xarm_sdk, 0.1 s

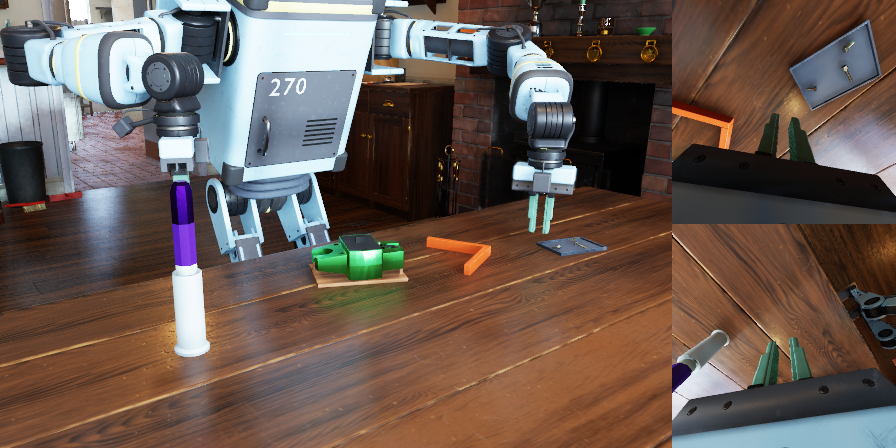R 417 -429 153, 0 0 -100, -90 43 0, 17. L 595 229 60, 0 -1 -100, 85 53 -1, 15. Base. Camera 1346 -773 405, -79 54 -28, 57 82 0
right.set_servo_cartesian([417.3, -429.1, 152.9, -180.0, 0.2, -115.4])
right.set_gripper_position(130)
left.set_servo_cartesian([595.5, 229.4, 59.9, -179.7, 0.3, 122.0])
left.set_gripper_position(116)
base.move(0.0, 0.0, 0.0)

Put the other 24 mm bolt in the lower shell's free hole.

right.set_servo_cartesian([417.4, -429.2, 153.1, -180.0, 0.2, -115.4])
left.set_servo_cartesian([609.3, 257.3, 57.7, -179.7, 0.3, 136.9])
base.move(0.0, -0.2, 0.0)
